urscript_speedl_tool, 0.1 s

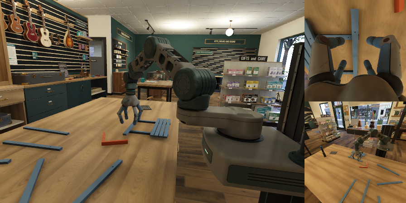R -124 327 954, 0 100 0, -57 0 82, 88, tips 0 -53 158, 55 0 157, 0 55 157, -55 0 158. Base. Camera 398, 1 21 98, 100 -4 0

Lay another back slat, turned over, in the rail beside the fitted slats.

speedl(in_tool([-0.007, 0.012, 0.019, 0.00, 0.00, 0.00]), a=5)
rq_move(149)
set_thumb([0.000, 0.039, 0.000])
set_index([-0.036, 0.000, 0.000])
set_middle([0.000, -0.036, 0.000])
set_ring([0.035, 0.000, 0.000])
set_base([0.000, 0.000, 0.00])
